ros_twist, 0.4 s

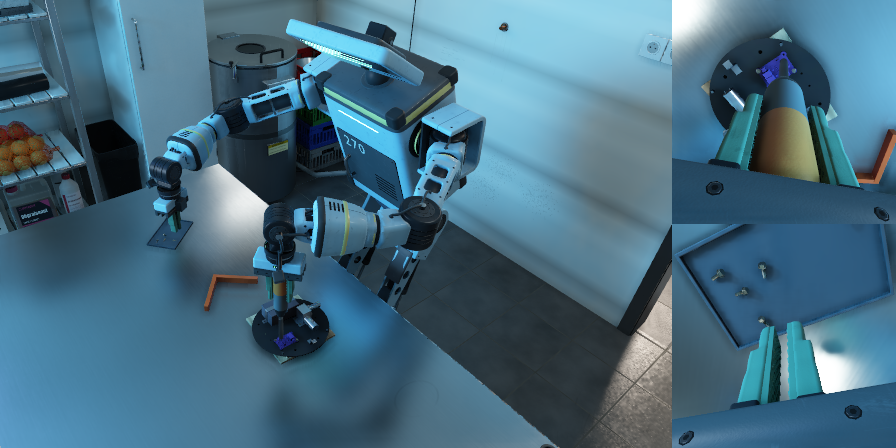R 606 -322 49, 0 3 -100, -86 -50 -1, 8. L 608 265 211, 0 0 -100, 65 -76 0, 34. Base. Camera 1127 1029 1113, -53 -60 -60, -77 64 5

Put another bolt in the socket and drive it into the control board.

right_twist: {linear: {x: 0.001, y: -0.008, z: -0.001}, angular: {x: -0.05, y: -0.01, z: 0.12}}
right_gripper: {position: 0.009}
left_twist: {linear: {x: 0.000, y: 0.000, z: 0.000}, angular: {x: 0.00, y: 0.00, z: 0.00}}
left_gripper: {position: 0.000}
cmd_vel: {linear: {x: 0.000, y: 0.000}, angular: {z: 0.000}}
